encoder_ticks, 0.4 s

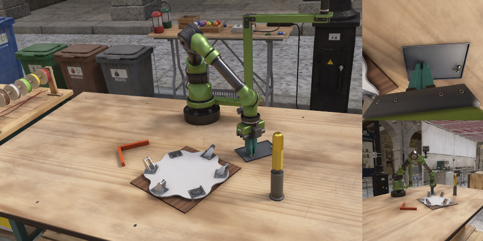R joints -12 40 46 113 -55 52 17, 258 293 17, 0 0 -100, -77 64 0, 6. Camera 1437 589 783, -80 -39 -45, -39 92 -10
1908,2503,2567,3329,1427,2635,2247,6

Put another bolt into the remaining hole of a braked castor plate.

1909,2503,2568,3329,1426,2636,2242,3
